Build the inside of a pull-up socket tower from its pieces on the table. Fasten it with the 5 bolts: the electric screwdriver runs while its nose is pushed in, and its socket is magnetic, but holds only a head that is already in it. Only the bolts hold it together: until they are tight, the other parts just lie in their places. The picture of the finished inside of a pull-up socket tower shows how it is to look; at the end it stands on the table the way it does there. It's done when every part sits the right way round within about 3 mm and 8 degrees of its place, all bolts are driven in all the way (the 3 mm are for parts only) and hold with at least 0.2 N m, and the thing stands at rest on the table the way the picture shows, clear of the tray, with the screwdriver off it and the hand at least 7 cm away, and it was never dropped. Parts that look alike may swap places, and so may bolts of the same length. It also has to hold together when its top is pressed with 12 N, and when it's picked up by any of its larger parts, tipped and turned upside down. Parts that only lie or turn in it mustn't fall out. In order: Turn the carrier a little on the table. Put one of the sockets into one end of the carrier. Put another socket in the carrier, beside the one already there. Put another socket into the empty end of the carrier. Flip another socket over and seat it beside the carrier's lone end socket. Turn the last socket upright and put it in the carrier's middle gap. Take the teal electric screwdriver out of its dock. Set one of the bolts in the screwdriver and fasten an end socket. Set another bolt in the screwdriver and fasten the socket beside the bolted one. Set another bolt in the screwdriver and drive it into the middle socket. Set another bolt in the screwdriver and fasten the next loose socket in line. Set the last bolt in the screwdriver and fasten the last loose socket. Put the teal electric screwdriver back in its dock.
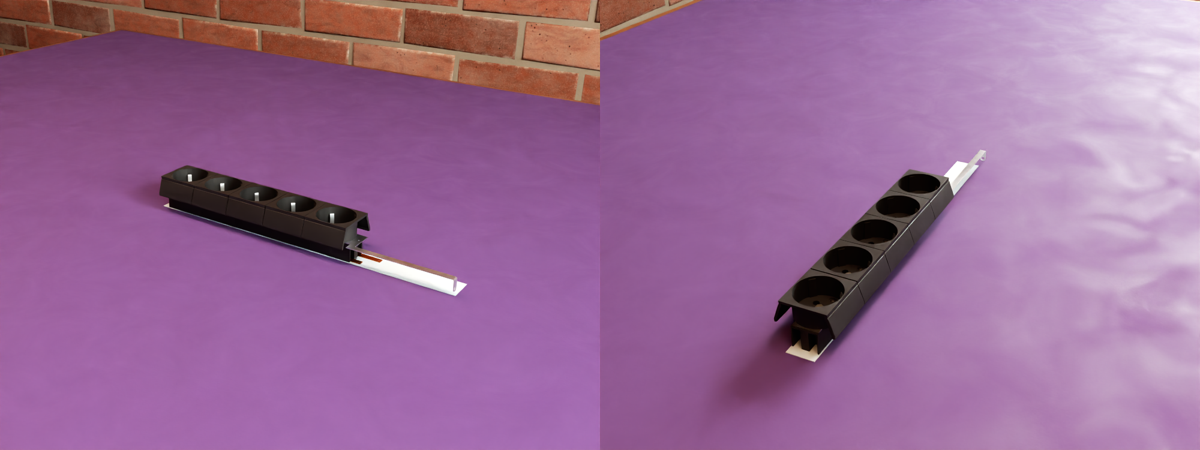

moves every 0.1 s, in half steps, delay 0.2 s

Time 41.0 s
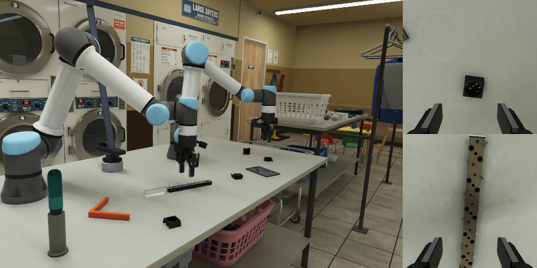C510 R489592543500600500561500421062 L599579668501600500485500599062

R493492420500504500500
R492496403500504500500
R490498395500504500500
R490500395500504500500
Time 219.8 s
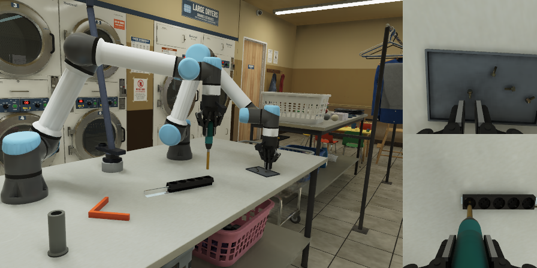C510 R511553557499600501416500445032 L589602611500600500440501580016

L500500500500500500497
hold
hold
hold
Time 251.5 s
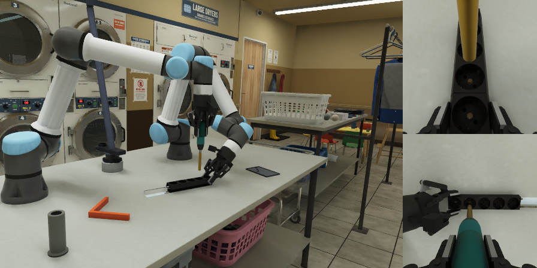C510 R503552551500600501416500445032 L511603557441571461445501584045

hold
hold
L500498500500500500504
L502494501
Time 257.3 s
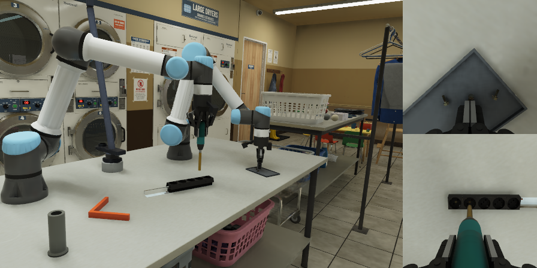C510 R503552551500600501416500445032 L580604618500600499514501599000

L494496500
L500492500500500500512
L504488501
L504490501
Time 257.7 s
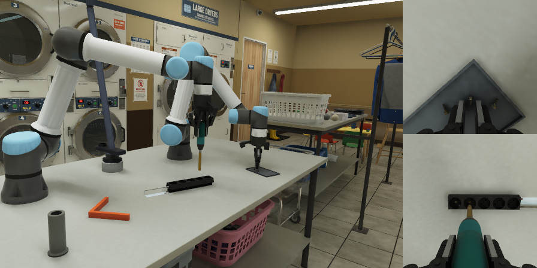C510 R503552551500600501416500445032 L577604619500600500514500599010

L502494499
hold
hold
hold
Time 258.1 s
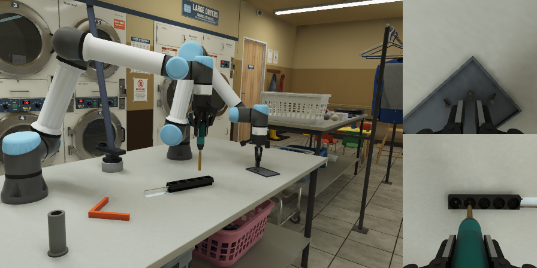C510 R503552551500600501416500445032 L578602619500600499514500599012

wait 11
L499506502
L499510502
L499512502
L500510500
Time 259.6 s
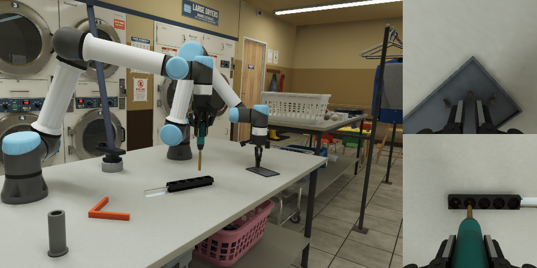C510 R503552551500600501416500445032 L578603619500600499514500599012

L500510500
L500508500
L500506500
L500506500
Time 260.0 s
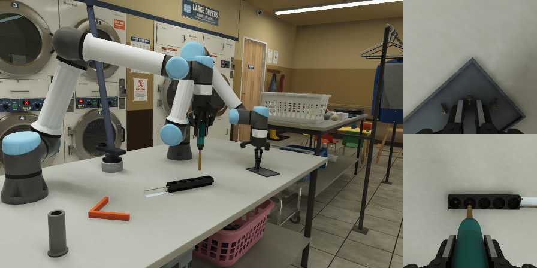C510 R503552551500600501416500445032 L578605619500600499514500599012

L500500500
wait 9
L500502500500500500488
hold
hold
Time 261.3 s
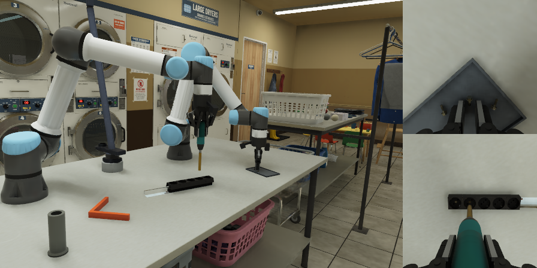C510 R503552551500600501416500445032 L578606619500600499514500599012

hold
L500504500
hold
hold
hold
hold
L500502500
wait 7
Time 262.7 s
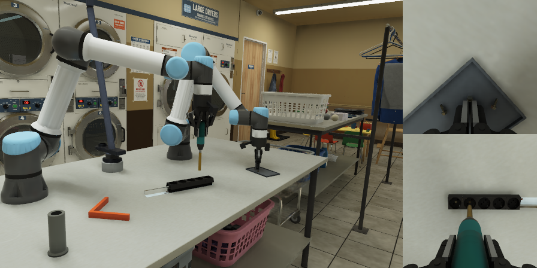C510 R503552551500600501416500445032 L578606619500600499514500599002

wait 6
L500498500
L500490500
L498476499
L497460497499500502500
L488452490496496505500
L473456479493492510500
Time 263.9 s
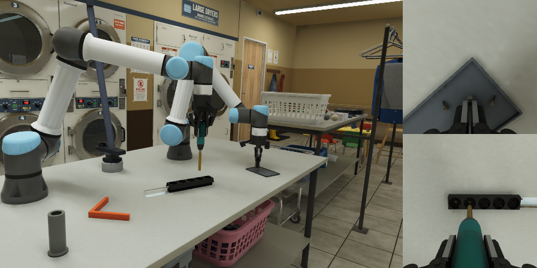C510 R503552551500600501416500445032 L577602619500600499514501599002

L454468467490488518500
L439482454486484525500
L427494446484480531500
L418498439485478535500
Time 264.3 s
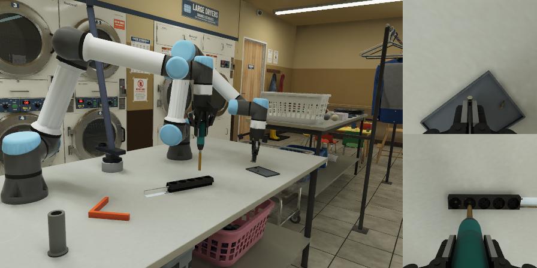C510 R503552551500600501416500445032 L570594613492599493507507600002

R499498502501496498500 L417500437484476537500
R499496504504490495500 L414500438486474540500
R495492509505480489500 L414500438490474541500
R492490514508468481500 L416500439492474541500
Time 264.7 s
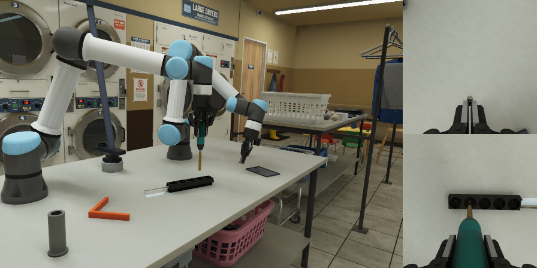C510 R503552552501600501418501443032 L553593600470593480487517598002

R490486518510456474500 L414498438493474542500
R487484521509450469500 L415498436495474543500
R487482523506446466500 L420498440498474541500
R487484521505446464500 L428498447501476538500
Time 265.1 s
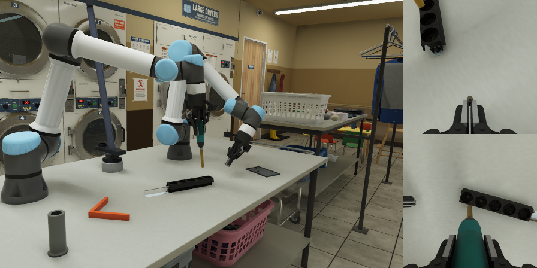C510 R501550555514599509437516424032 L534593587449580468464514592002

R490490520504452468500 L442496457501480532500
R493498517499464475500 L459498471499486523500
R498506514499476483500 L476500482500492515500
R501508509501486490500
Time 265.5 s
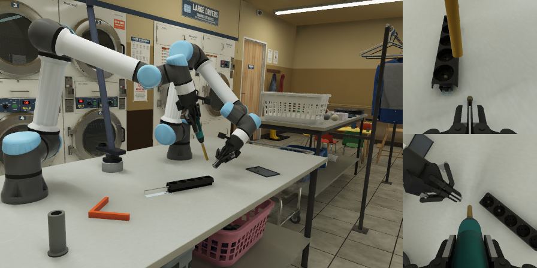C510 R499548559532592521475530408032 L520592576437566459447502585002

R503508505
hold
hold
hold
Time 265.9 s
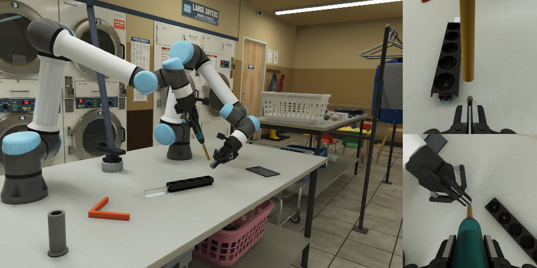C510 R499550561536590524486531406032 L518592574435563458445500584002

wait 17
R500500500
R503514503
R508528507
R508528507
R505518506
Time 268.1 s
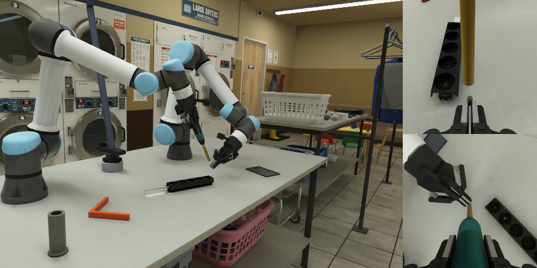C510 R500552562536590524485531406032 L518592575435563458445500584002

R501508502
R500506500
R502502501
R504500501
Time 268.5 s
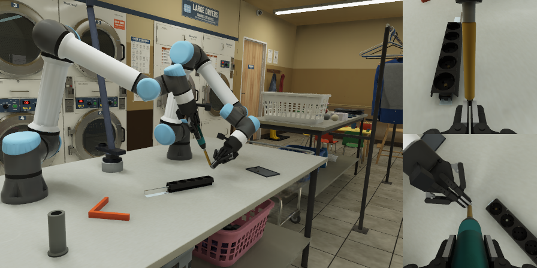C510 R501556563536590524485531406032 L518592575435563458446500584002

R501500502
hold
R498502501
R501502498
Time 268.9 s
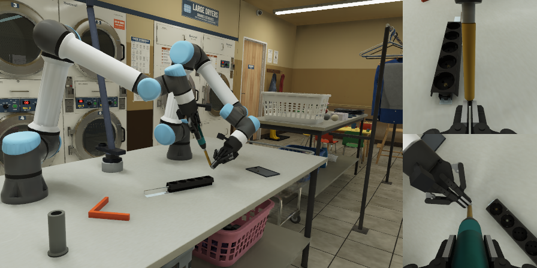C510 R501556563536590524485531406032 L518592575435563458446500584002

hold
R502502501
hold
hold
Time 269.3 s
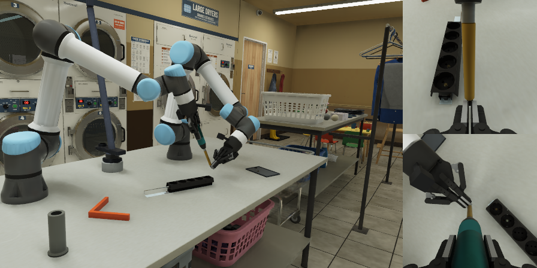C510 R501556562536590524485531406032 L518593575435563458445500584002

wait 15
R501498502
R501496504
R499498502
R496500499
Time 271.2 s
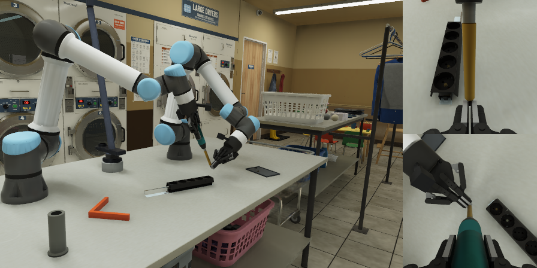C510 R501555563536590524485531406032 L518592575435563458446500584002

R499500498
R504498499
R504498501 L500498500
R499500502
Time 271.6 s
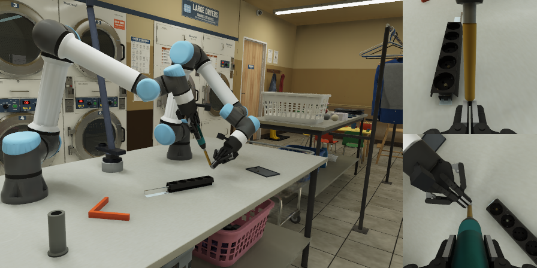C510 R501556563536590524485531406032 L518592575435563458446500584002

hold
R500502500
hold
hold
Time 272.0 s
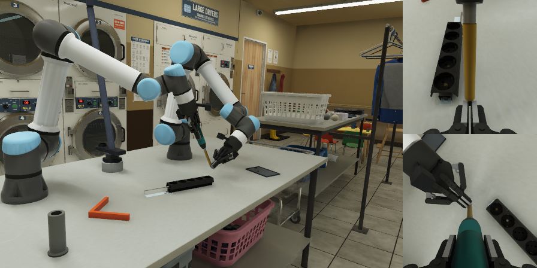C510 R501555563536590524485531406032 L518592575435563458446500584002

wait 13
R500500500507516504500
R500500500517544512500
R500500500526564516500
R500500500530572519500
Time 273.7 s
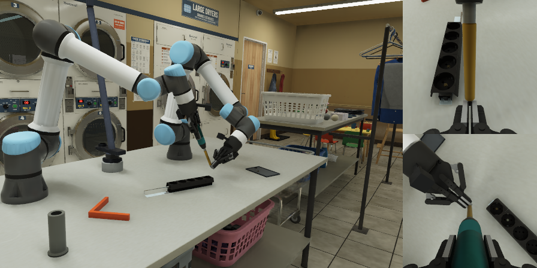C510 R501555563536590524480532407032 L518592575435563458446500584002

R500500500532574520500
R502500501532574520500
R500498500530574519500
R500498500530574519500
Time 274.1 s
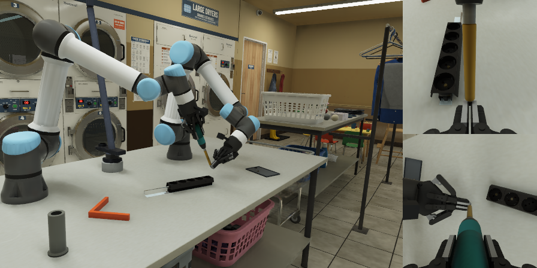C510 R501556563536590524434543439032 L518592575435563458446500584002

R500498500530570518500
R500498500528564517500
R499498502519546512500
R499498502509520505500
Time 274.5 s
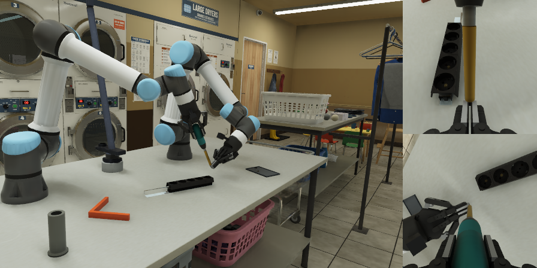C510 R501556563536590524408539493032 L518592575435563458446500584001

hold
hold
R500498500
hold
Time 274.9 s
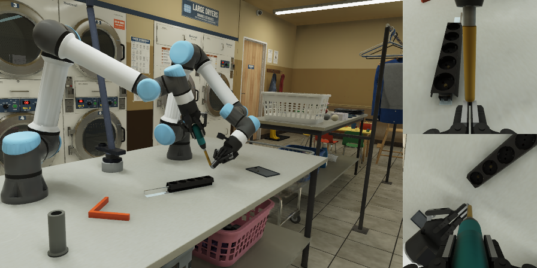C510 R501556563536590524407533516032 L518592575435563458446500584002

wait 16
L500502500500500500524
hold
hold
hold
R498496499 L497500497500500500509
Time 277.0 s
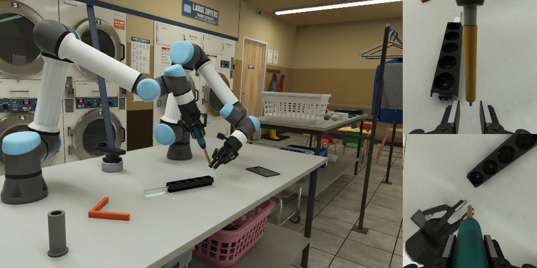C510 R501556563536590525407533515032 L518592575435563458446500584031

R499492498 L493500489501500498500
R495488494498498501500 L487502479501500496508
R491486487494490505500 L479502466501500496500
R490484478491480508500 L472502456504500495509
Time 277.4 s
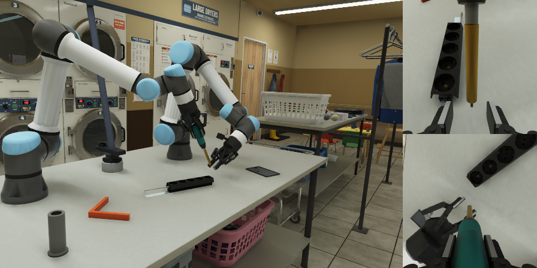C510 R500555563536590525407533515032 L518592574435563458446500584039

R491486468486470512500 L465502450504500493500
R492488464481464515500 L463502449502498492506
R490494464478460516500 L465502450502498494500
R488498465476458516500 L468504453502498494500
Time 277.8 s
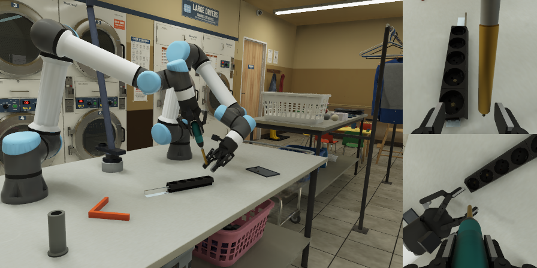C510 R499552558528593523404529500032 L512593564437567460446500584056

R487504467476458518500 L472514460501500496500
R488508471478460518500 L479524473501500496497
R489514476481464515500 L486534483
R489520480484472512500 L492536491500498500494
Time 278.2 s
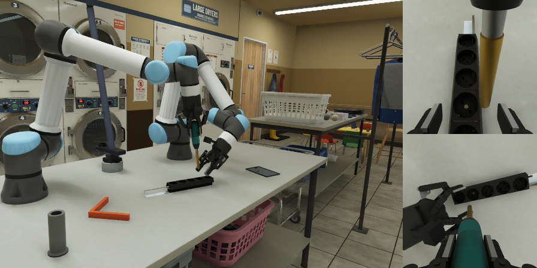C510 R496552551511599512407514466032 L505594554440570461446500584062

R493528488489482507500 L495532496
R497528495495490503500 L496524499
R499524498 L498514499
R500512500 L500506500498500499486
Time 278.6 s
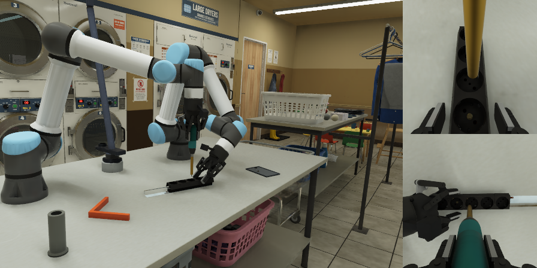C510 R494557546500600502416501446032 L503602552441571462446500584056

R500504500
hold
hold
L500500500500500500496
